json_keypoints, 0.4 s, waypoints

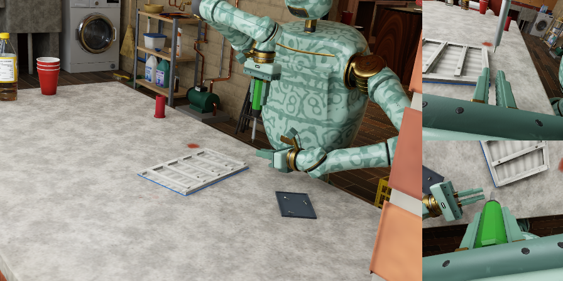R 399 39 997, 0 0 -100, -1 -100 0, 31. L 399 79 833, -3 -98 -19, -100 3 -2, 12. Base. Camera 1642 1023 1415, -69 -64 -34, -70 70 9
{"right": {"points": [399.2, 39.8, 1117.0, 399.5, 64.6, 996.9, 399.2, 13.9, 997.1]}, "left": {"points": [402.5, 196.9, 855.5, 383.1, 79.6, 832.8, 414.5, 78.5, 833.4]}, "base": [0.0, 0.0, 0.000]}

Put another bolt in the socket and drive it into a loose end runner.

{"right": {"points": [409.5, -44.2, 1101.8, 409.4, -24.5, 981.7, 409.1, -65.2, 981.9]}, "left": {"points": [432.0, 117.6, 885.4, 391.5, 22.0, 823.7, 416.7, 14.0, 825.3]}, "base": [-0.1, 0.0, 0.000]}
